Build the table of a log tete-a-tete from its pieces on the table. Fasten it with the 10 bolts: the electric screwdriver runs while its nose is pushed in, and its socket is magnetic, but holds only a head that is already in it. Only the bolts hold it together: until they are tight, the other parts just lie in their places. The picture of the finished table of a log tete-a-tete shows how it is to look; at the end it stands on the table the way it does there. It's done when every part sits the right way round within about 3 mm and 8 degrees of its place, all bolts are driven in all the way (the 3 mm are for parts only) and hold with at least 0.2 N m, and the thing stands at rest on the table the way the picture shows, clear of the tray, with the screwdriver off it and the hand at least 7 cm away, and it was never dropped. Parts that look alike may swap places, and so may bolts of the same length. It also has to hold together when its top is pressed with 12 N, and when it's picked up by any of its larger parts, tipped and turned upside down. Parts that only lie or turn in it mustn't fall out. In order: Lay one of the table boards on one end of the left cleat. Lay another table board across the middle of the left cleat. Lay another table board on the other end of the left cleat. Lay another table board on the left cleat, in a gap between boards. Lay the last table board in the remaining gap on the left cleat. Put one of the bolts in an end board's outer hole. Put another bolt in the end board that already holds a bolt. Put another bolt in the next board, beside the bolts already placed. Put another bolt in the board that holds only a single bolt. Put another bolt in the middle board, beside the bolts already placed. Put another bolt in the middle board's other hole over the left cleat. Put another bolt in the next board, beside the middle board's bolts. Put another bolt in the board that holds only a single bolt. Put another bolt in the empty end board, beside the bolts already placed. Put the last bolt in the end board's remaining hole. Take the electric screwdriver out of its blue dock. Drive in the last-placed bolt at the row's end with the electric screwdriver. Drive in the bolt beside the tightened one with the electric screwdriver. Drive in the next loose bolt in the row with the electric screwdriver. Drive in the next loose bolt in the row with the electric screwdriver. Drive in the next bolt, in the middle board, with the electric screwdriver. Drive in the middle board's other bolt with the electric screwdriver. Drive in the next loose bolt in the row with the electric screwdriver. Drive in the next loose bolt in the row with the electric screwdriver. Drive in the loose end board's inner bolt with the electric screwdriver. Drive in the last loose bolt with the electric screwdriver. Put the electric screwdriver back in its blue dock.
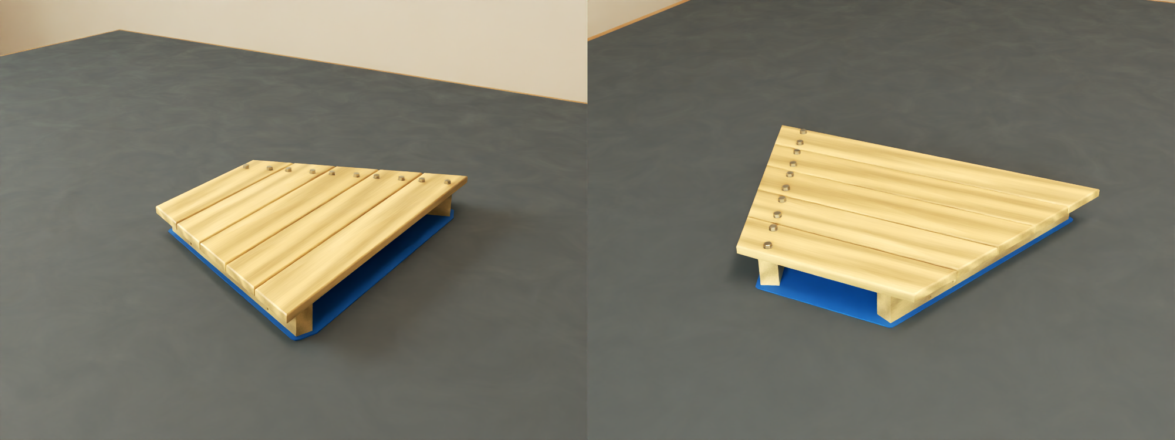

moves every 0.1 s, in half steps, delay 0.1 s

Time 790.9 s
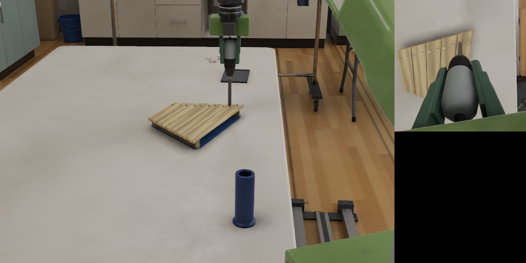C524 R519617637500600499599500487032e548497541

hold
hold
hold
hold
R500510500
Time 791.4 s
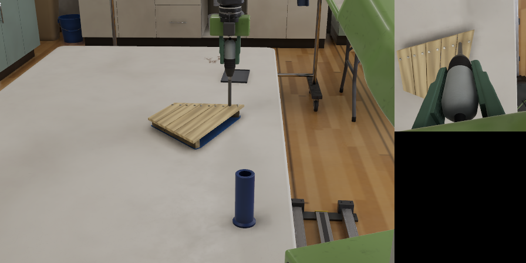C524 R519617637500600499599500487032e548497541

hold
hold
hold
hold
hold
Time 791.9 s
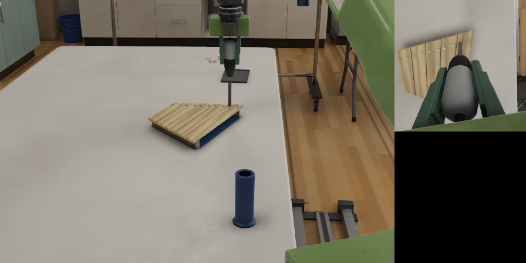C524 R519617637500600499599500487032e548497541

R500510502
hold
hold
R500508500
hold
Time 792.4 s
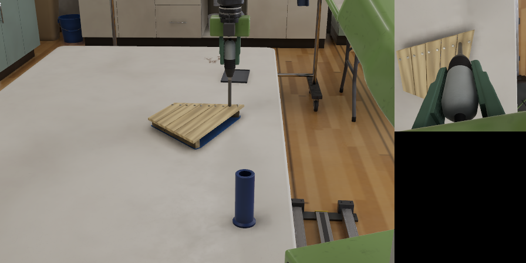C524 R519617637500600499599500487032e548498542

hold
R500510500
hold
hold
R500510502
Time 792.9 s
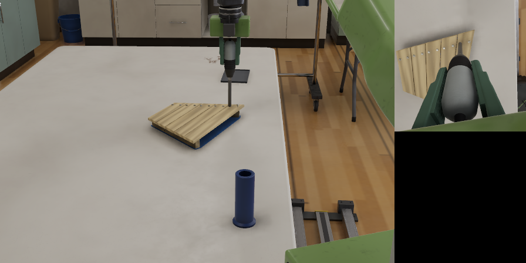C524 R519617637500600499599500487032e548498541

hold
hold
hold
hold
hold
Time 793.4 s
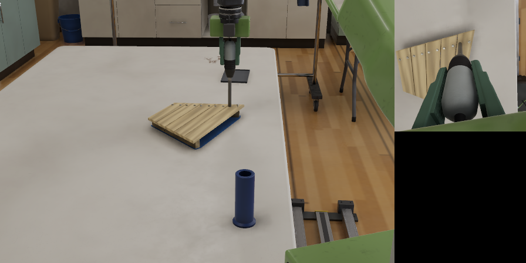C524 R519618637500600499599500487032e548498542

hold
hold
hold
hold
hold
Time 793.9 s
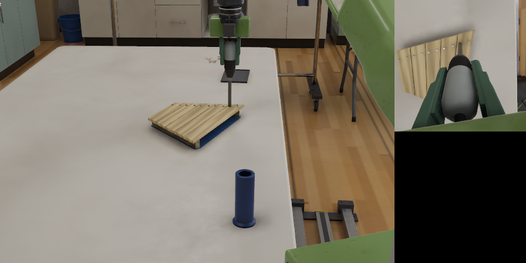C524 R519618637500600499599500487032e548498542

hold
hold
R500504502
R500488500
R502472500
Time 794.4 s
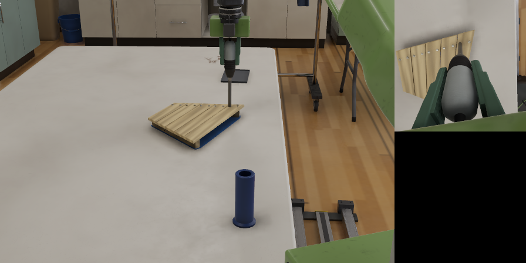C524 R519617637500600499599500487032e548498542

R512470498
R520474498
R516488499
hold
hold
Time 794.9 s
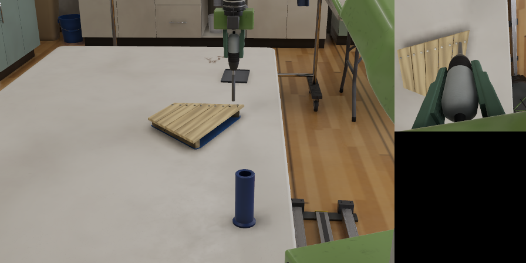C524 R522612637500600499599500486032e550494540

hold
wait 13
R502500500
R509502496
R517504495
R515504495
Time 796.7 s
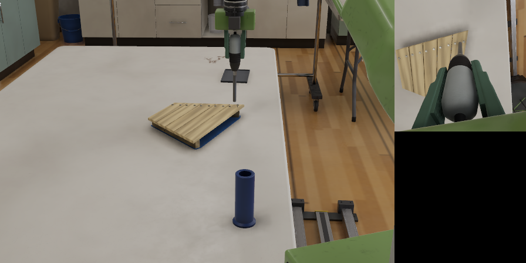C524 R523613637500600499599500487032e551494540

R510508498
R504510499
R502512500
R500510500
R500512500
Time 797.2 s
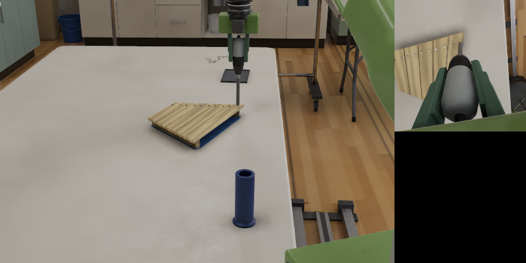C524 R525615636500600500599500487032e552494540

R500516500
R500516500
hold
R500512500
hold
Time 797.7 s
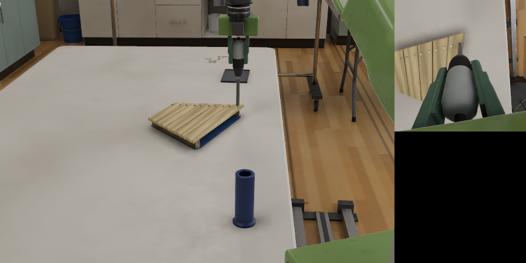C524 R525616636500600499599500487032e552495541

hold
hold
hold
hold
hold
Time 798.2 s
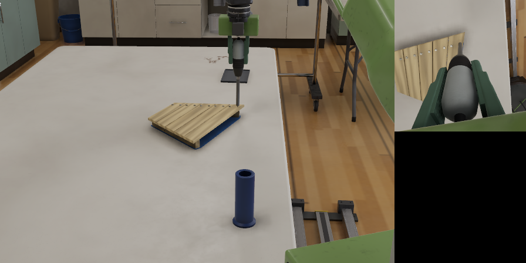C524 R525616636500600499599500487032e552495541

R500510500
hold
hold
hold
hold
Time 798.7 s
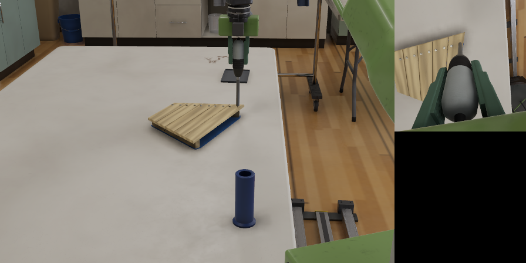C524 R525617636500600499599500487032e552495541

hold
hold
hold
hold
hold
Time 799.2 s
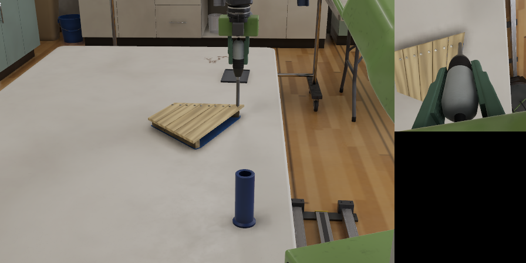C524 R525617636500600499599500487032e552495541

hold
R500510498
hold
hold
R500510500
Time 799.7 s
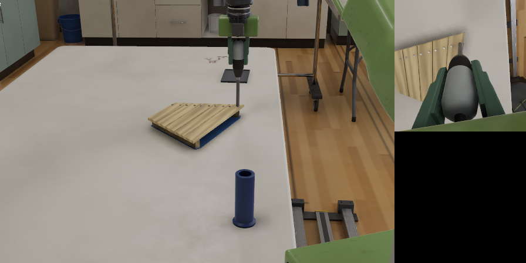C524 R525617636500600500599500487032e552495541

hold
hold
R502508500
hold
R500510500
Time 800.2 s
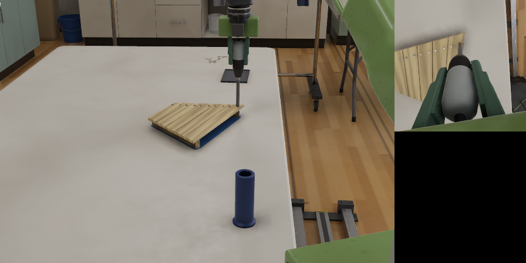C524 R525617636500600499599500487032e552496541

hold
hold
hold
hold
hold
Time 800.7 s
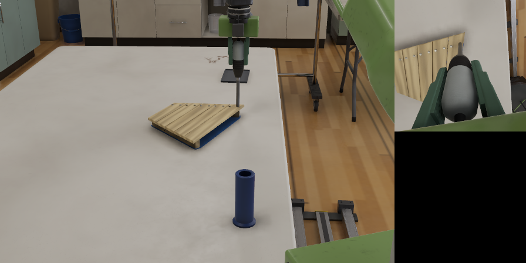C524 R525617636500600499599500487032e552496541

hold
R500510500
hold
hold
hold
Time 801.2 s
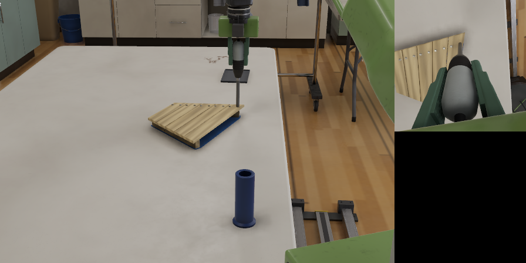C524 R525618636500600499599500487032e552496541

hold
hold
hold
hold
hold
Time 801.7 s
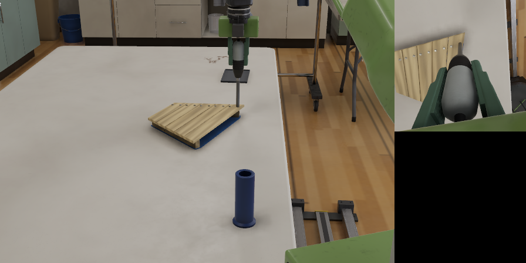C524 R525618636500600499599500487032e552496541

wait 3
R500502500
R500490500
R500482500
R502476500
R502474498
R500486500
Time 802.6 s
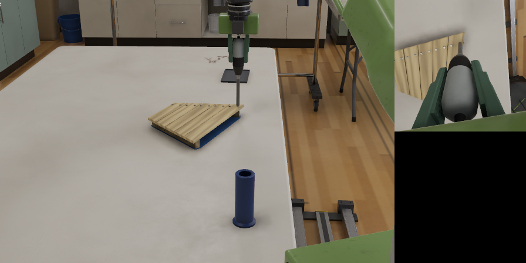C524 R525615636500600499599500487032e552494540

hold
R500500500
hold
hold
hold
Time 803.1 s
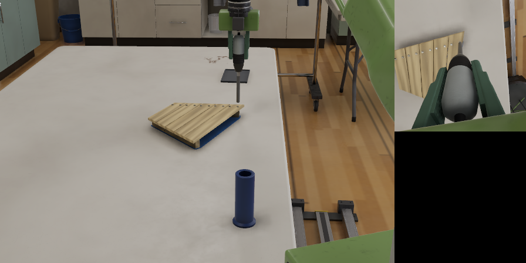C524 R525613636500600499599500487032e552494540

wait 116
R500496500
R500490498
R499480492
R498468478
R500458464
R500452445
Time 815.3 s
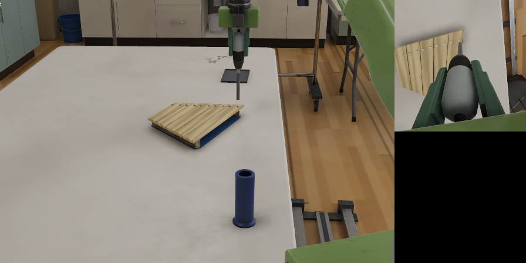C524 R525610634500600499599500486032e552491537

R500450433
R497452425
R497456423500498500500
R498460421
R500464419
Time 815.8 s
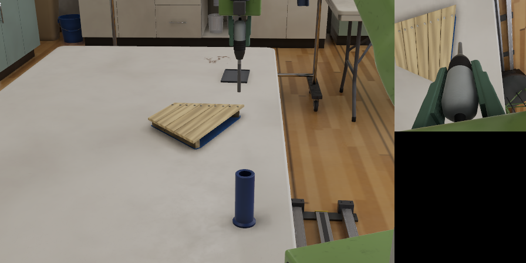C524 R524598617500600500599500487032e553474523

R500468419
R500472421
R499478427
R499484437
R500492453
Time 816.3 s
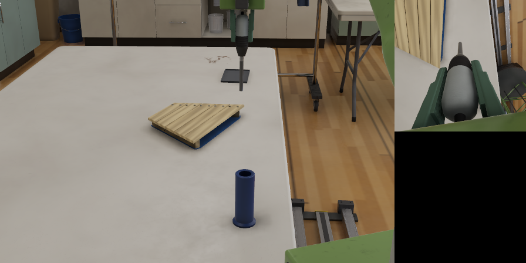C524 R524590596500600500599500487032e555460507

R501496469
R500498486
R499498496
hold
hold
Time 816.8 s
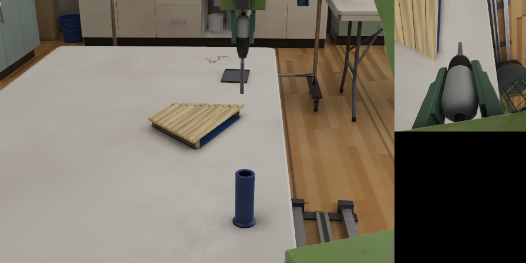C524 R524589589500600500599500487032e555457502

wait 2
B495502500
B485506500
B471512500
B458517500
B449520500
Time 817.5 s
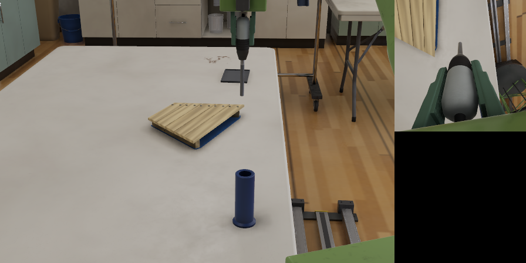C524 R523589583500600499599500487032e554457496

B444522500
B443523501
B446522501
B453519500
B462515500
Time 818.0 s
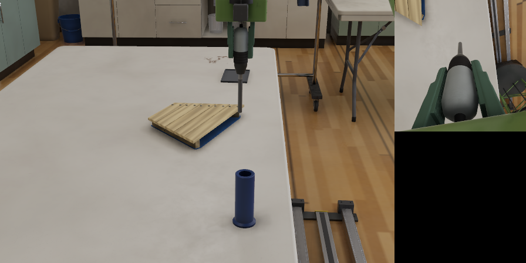C524 R520589551500600500599500488032e551457465

B474510500
B488505500
hold
hold
hold
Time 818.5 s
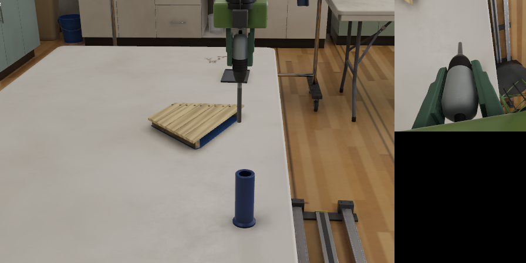C524 R519589539500600500599500488032e550457452

hold
hold
hold
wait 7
R501498496
R502496487
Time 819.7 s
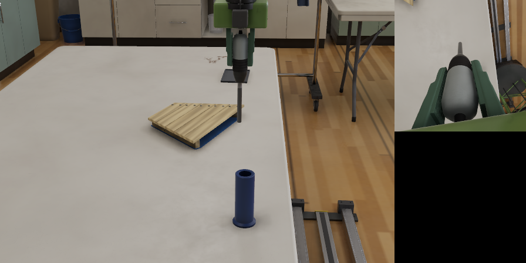C524 R519589539500600500599500488032e550457452

R501492471
R500488453
R501486435
R501488425
R500490421498498500500
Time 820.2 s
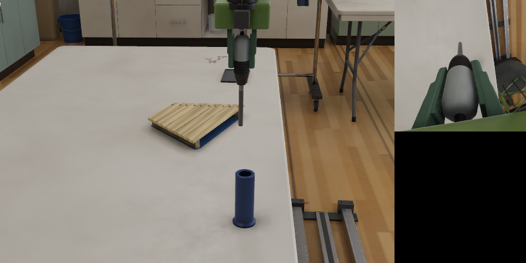C524 R519587526500600500599500488032e551450443

R498492419
R497496417
R499498415
R499504417500498500500
R498510421
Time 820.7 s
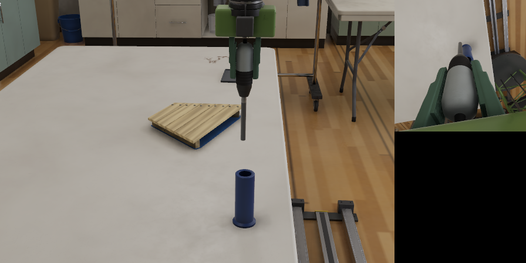C524 R519587506500600499599500488032e552444431

R498520431
R500532443
R499546460
R500560478
R500568490
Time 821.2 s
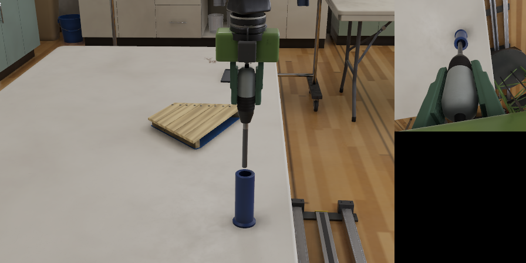C524 R518596491500600500599500489032e551441425

R501570496
R500570500
R500570502
R500564500
R502552500
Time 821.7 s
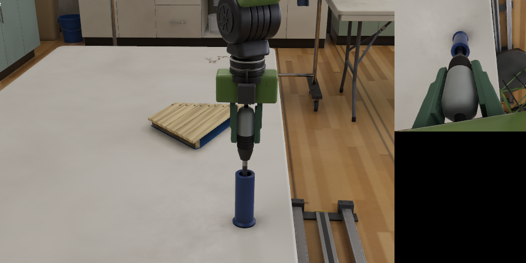C524 R518615490500600499599500489032e544450438

R500536500
R500524500
R498512500
R500508502
hold
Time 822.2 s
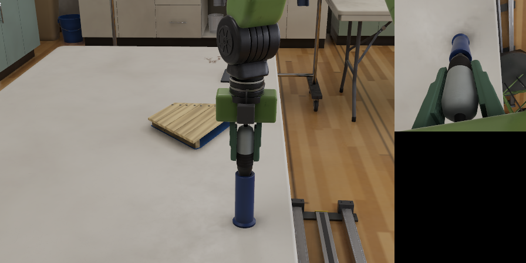C524 R518623490500600499599500489032e540455446

R500500500
hold
hold
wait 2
R500500500500500500523
hold
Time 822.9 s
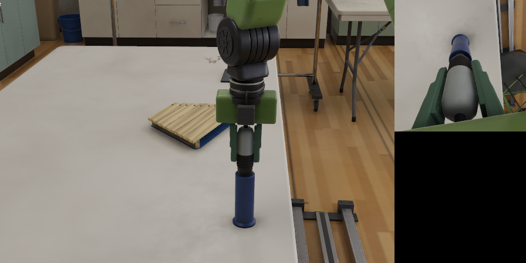C524 R518623490500600499599500489032e540456446

hold
hold
hold
R500492500
R500480500
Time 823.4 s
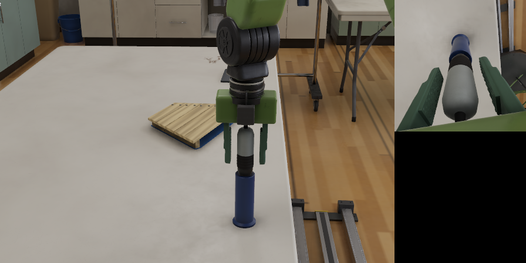C524 R518623490500600499599500489055e540456446

R500460500
R498444500
R500428498
R502422500
R500426502
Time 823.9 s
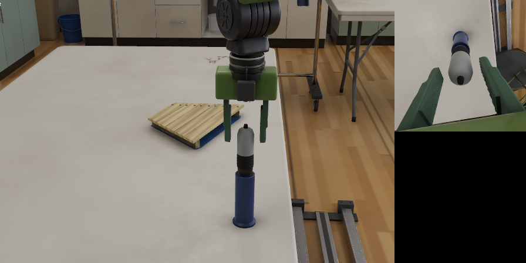C524 R518609490500600499599500489055e544449437

R498434502
R498452500
R502468500
R500486500
hold
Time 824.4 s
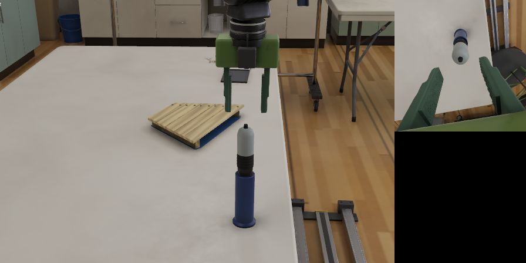C524 R518596490500600499599500489055e550442426

R500500500
hold
hold
hold
hold
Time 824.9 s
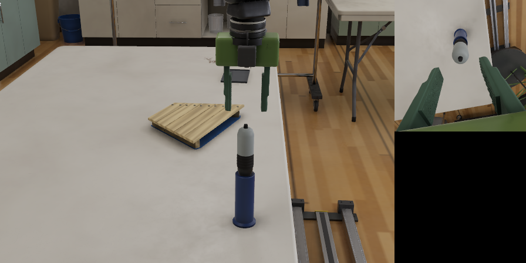C524 R518596490500600499599500489055e550442426

hold
hold
hold
hold
hold
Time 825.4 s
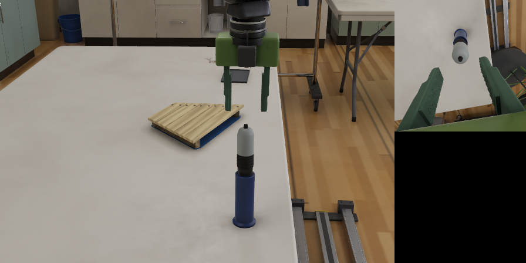C524 R518596490500600499599500489055e550442426

done
